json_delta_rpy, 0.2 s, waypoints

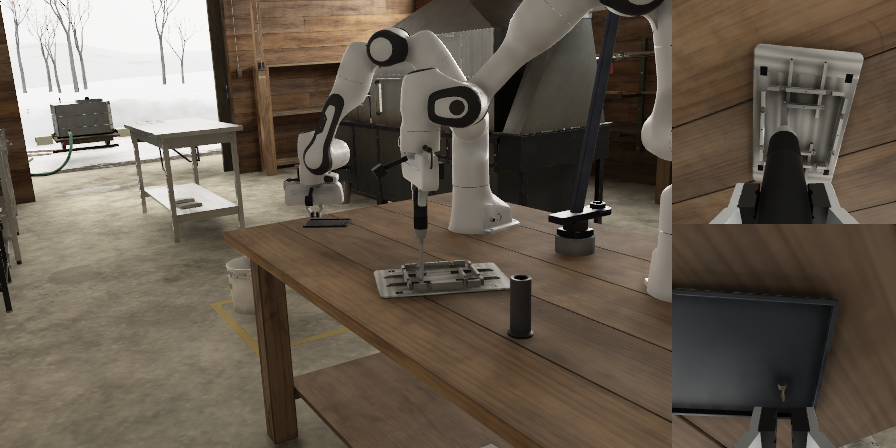R 407 -768 30, 0 -1 -100, 82 -57 0, 9. L 485 -2 216, 4 -1 -100, -34 -94 0, 31. Camera 1281 1202 523, -42 -87 -24, -89 45 -6

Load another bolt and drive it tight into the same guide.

{"right": {"position": {"x": -0.5, "y": 0.0, "z": -5.1}, "grip": 0.24}, "left": {"position": {"x": 0.0, "y": 0.0, "z": -2.5}, "rotation": {"roll": -0.1, "pitch": 0.1, "yaw": 0.0}, "grip": 0.00}}
